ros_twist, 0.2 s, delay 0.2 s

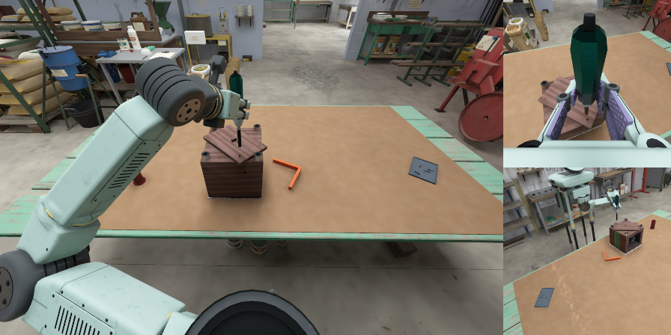R 705 38 356, 82 -31 -49, -34 -94 1, 28. Base. Head 0 43. Camera 239 0 581, 73 0 -68, 0 -100 0

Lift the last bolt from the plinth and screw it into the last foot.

twist: {linear: {x: -0.008, y: 0.000, z: -0.013}, angular: {x: 0.00, y: 0.00, z: 0.00}}
gripper: {position: 0.000}
cmd_vel: {linear: {x: 0.000, y: 0.000}, angular: {z: 0.00}}
head: {pan: 0.00, tilt: 0.00}
